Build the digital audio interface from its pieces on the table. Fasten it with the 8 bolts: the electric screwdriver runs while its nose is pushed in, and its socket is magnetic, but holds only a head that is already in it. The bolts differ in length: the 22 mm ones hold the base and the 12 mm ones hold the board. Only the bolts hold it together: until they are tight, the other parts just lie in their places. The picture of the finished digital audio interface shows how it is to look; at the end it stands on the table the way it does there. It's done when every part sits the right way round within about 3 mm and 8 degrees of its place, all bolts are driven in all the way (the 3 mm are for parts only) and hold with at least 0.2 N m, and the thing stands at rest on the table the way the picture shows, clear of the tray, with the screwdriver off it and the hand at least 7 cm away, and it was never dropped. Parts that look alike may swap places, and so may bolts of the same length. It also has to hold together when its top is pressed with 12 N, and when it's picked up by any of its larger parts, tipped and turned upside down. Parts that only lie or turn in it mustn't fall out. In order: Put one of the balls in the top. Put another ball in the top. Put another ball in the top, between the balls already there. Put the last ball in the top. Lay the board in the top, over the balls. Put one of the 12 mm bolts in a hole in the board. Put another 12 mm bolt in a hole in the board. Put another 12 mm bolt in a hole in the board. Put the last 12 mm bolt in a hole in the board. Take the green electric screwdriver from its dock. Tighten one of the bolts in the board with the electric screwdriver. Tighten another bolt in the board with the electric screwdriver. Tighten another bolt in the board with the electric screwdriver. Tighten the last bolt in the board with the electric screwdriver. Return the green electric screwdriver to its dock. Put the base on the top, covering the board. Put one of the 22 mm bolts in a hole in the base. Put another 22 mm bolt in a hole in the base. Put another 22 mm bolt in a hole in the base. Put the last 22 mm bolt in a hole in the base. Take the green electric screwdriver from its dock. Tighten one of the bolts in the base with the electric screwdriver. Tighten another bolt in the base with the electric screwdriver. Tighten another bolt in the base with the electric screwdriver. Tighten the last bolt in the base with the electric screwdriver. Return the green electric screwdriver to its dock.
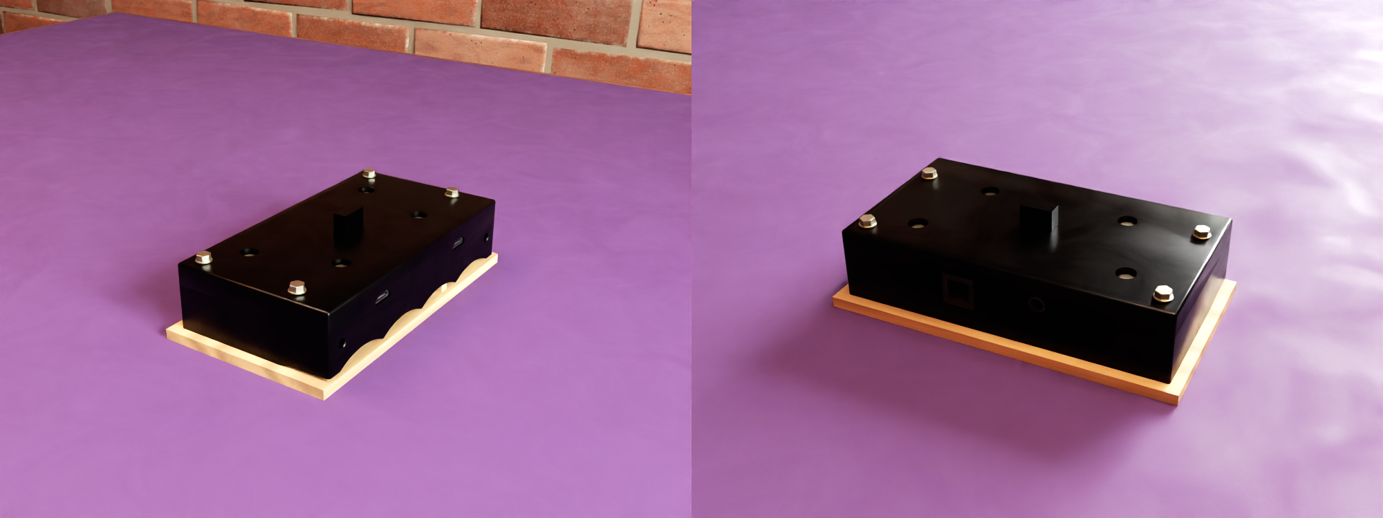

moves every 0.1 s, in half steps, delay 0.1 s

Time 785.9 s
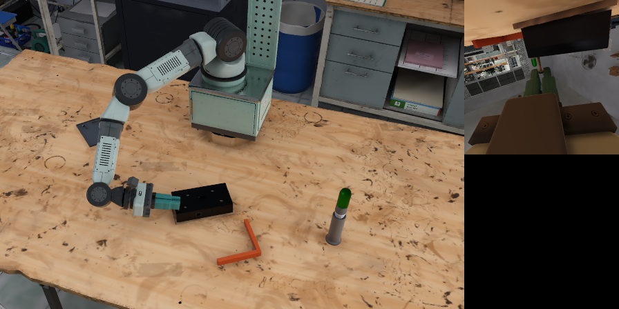C541 R467769503599516505495500600008e425712565

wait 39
R501500498
hold
hold
hold
hold
hold
hold
hold
hold
hold
hold
hold
hold
hold
hold
hold
hold
hold
hold
hold
hold
hold
R500504500
R500508500
R500510500
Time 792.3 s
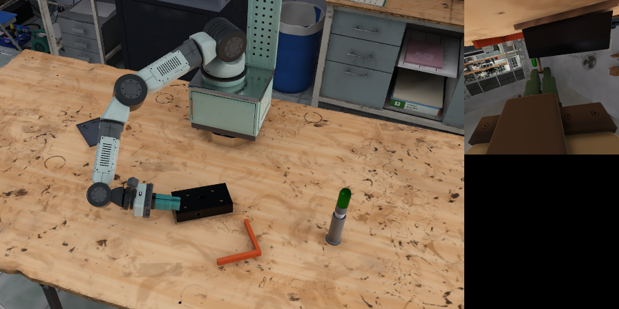C541 R467770503599516504495500600008e425712565

R500510500
R500512500
R498510499
R500508500
R500506500
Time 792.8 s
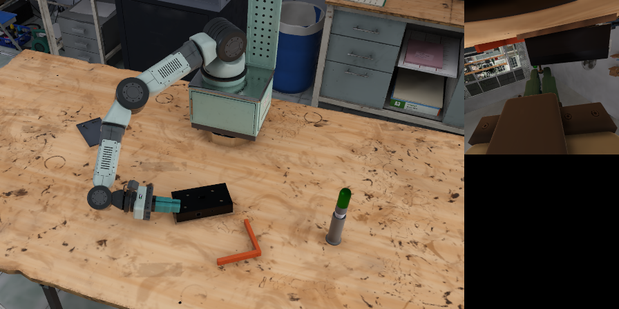C541 R467772503599516505495500600008e426715564

hold
hold
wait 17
R500500500500500500515
R500500500500500500506
hold
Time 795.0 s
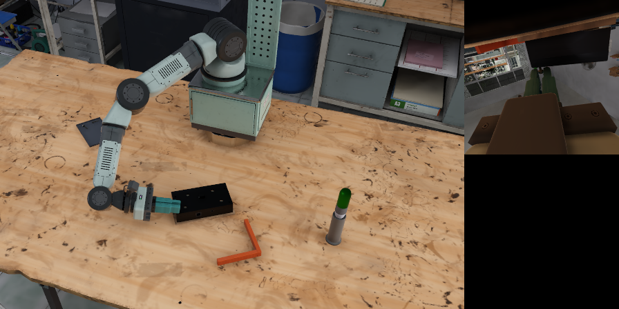C541 R467773503599516505495500600008e426715564

hold
hold
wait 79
R498496499
R494488499
R487480502501502503500
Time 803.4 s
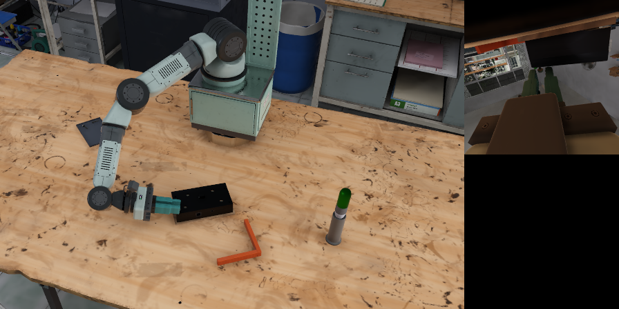C541 R467773503599516505495500600014e426715564

R474474518501508507500
R462474536501516514500
R451486557501524523500
R442496573503530529500
R436504579506532531500e449412614
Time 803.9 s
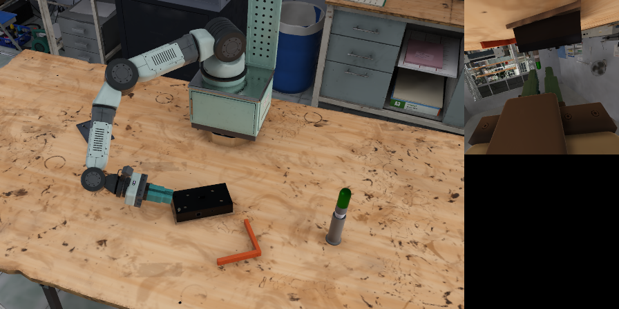C541 R459767510596526494506499600014e416701576

R435506581508532532500
R439506583508532532500
R442506582509530530500
R438508580512530529500
R437508577512532527505e506434576
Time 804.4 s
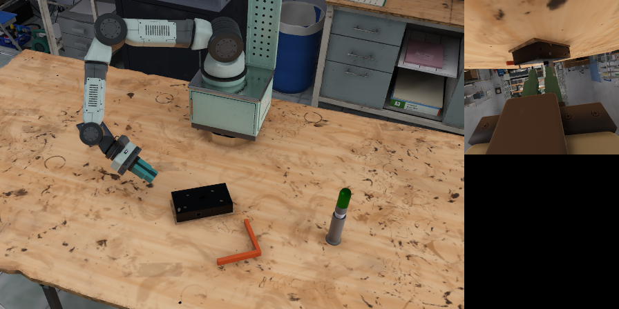C541 R443769531580552470536499593014e407678604

R435506581515532526500
R435506585517532527500
R435504585518532526497
R436506588519532524500
R434508587522532523500
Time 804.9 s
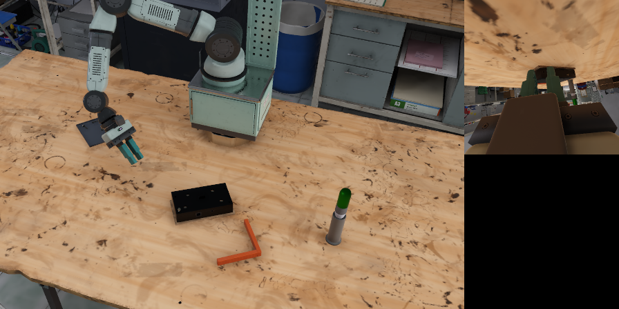C541 R426770553554574459562499579017e411661621

R435510585524532522500e523452524
R437512586525532521500
R439512587524532518500
R436512588526532519500
R438512589527530517500
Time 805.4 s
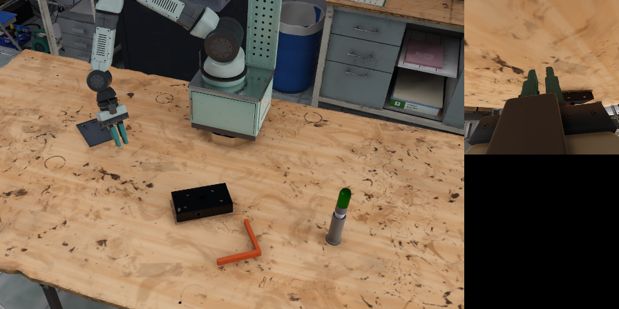C541 R410773574528589463581499559016e417648627

R440512590529530514500
R441512591528532511500
R439512592530532512500
R442514589529530509500
R446514587529530509500
